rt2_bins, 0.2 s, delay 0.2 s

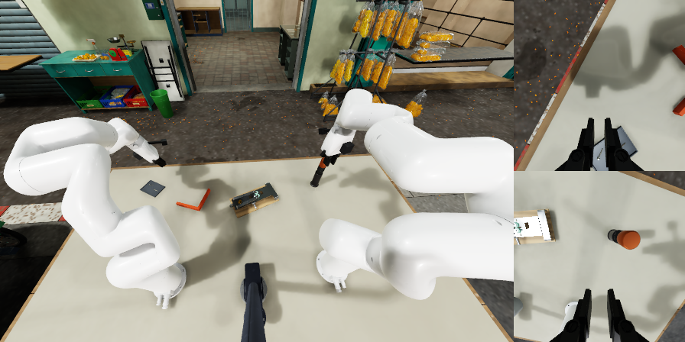R 399 -352 291, -1 0 -100, 29 -96 0, 21. L 603 469 129, 7 -31 -95, -89 -45 8, 13. Camera -82 -6 805, 65 -5 -76, -8 -100 0

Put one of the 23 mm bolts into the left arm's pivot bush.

0 128 128 128 128 128 128 195 113 152 113 109 116 100 218
